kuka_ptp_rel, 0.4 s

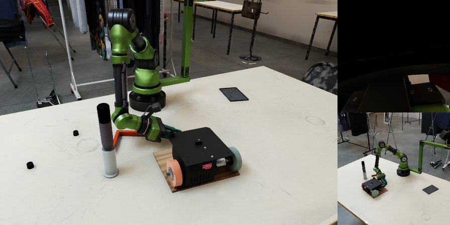R joints 41 47 3 121 38 81 -10, 318 -17 20, 24 88 -42, -97 26 0, 18. Camera 999 -427 557, -77 42 -49, 47 88 2

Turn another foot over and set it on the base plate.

PTP_REL {A1 -0.02, A2 -0.55, A3 -0.02, A4 0.19, A5 -0.17, A6 0.26, A7 0.23}
GRIP(0.3)
